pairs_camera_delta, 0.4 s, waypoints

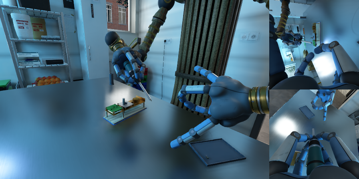R 9 -51 566, 46 79 -40, -88 34 -33, 24, tips 0 -21 178, 21 2 178, -2 23 178, -22 -1 177. L 168 42 428, -55 10 83, 72 56 41, 6, tips 0 13 163, 145 0 158, 0 -13 163, -145 0 158. Base. Camera 345, 1 -95 -32

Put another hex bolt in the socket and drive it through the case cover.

R: position x=-24 y=-11 z=+6 rotation rx=+11.5 ry=-18.1 rz=+14.8 grip=-15 thumb thumb_x=+3 thumb_y=+28 thumb_z=-19 index index_x=-40 index_y=-1 index_z=-30 middle middle_x=+2 middle_y=-39 middle_z=-29 ring ring_x=+36 ring_y=+1 ring_z=-26 | L: position x=+10 y=+18 z=-6 rotation rx=-21.8 ry=+5.8 rz=+12.7 grip=+1 thumb thumb_x=+0 thumb_y=+1 thumb_z=+0 index index_x=+0 index_y=+0 index_z=-1 middle middle_x=+0 middle_y=-1 middle_z=+0 ring ring_x=-1 ring_y=+0 ring_z=-1 | base forward=+0 left=+0 turn_left=+0.0
